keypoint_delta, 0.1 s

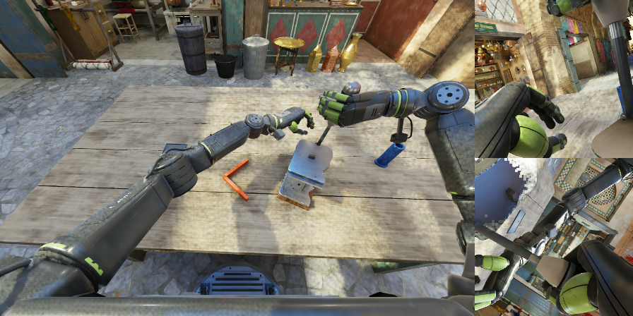R 238 272 416, -55 24 80, -80 12 -59, 0, tips 15 42 123, 21 49 124, 5 42 122, -12 47 122, -27 50 108. L 260 414 488, 75 66 6, -55 66 -51, 13, tips 15 -33 125, 24 -60 126, 6 -61 125, -10 -41 66, -21 -39 59. Base. Head 0 50. Camera 560, 0 77 64, 100 0 0

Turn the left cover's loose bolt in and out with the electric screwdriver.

R500499500500500499500500499t504525489i498477487m500498499l500500500 L500500500502497502497503497t500500500i500500500m500501501r500500500l500500499 B500500500
